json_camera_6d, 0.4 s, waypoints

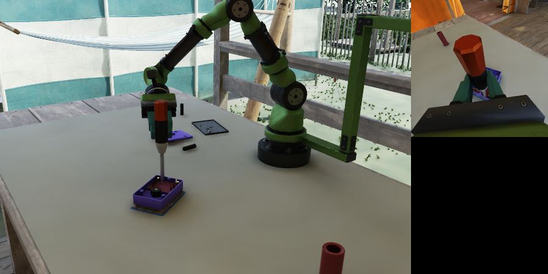R -116 -13 1110, 15 76 -63, -98 5 -17, 33. Camera 548, 1 -94 -35
{"arm": {"position": [-0.116, -0.013, 1.110], "rotation": [0.100, -0.644, -0.758, -0.984, 0.048, -0.171], "gripper": 0.033}}

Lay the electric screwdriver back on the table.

{"arm": {"position": [-0.116, -0.024, 1.106], "rotation": [0.090, -0.645, -0.759, -0.984, 0.059, -0.167], "gripper": 0.000}}
